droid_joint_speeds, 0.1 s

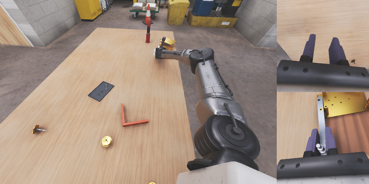R joints 87 83 -114 56 30 -38 -87, 407 -932 43, 28 -85 -44, -95 -31 0, 14. L joints 118 53 -103 115 109 -92 -118, 449 250 204, 0 0 -100, 3 -100 0, 32. Torso joints 151. Base. Head -65 50. Camera 193 -69 536, 28 -58 -77, -90 -43 0

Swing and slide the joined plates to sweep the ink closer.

[-0.06, -0.10, -0.01, -0.26, 0.16, 0.15, -0.10, 1.00, 0.00, 0.00, 0.00, 0.00, 0.00, 0.00, 0.00, 0.66, 0.000, 0.000, 0.000, 0.00, 0.00, 0.00]
